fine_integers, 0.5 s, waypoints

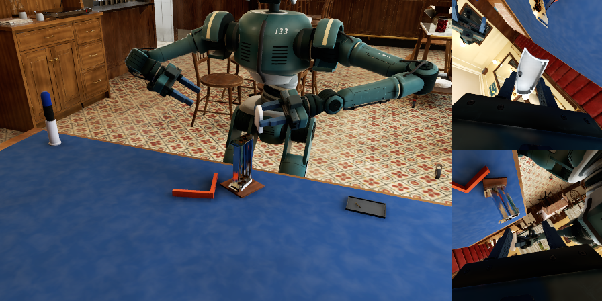R 392 -139 281, -30 80 -52, -94 -15 30, 62. L 468 125 283, 59 -80 -15, 64 57 -51, 42. Base. Camera 1423 456 670, -81 -37 -44, -42 91 1
39166,-13869,28129,-17194,17235,12396,6178,46798,12506,28346,3594,18159,-10734,4168,0,0,0

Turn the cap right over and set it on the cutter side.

37017,-6925,27729,-16366,16137,14833,6178,39015,5548,28346,4131,14565,-13288,3197,8,-14,0
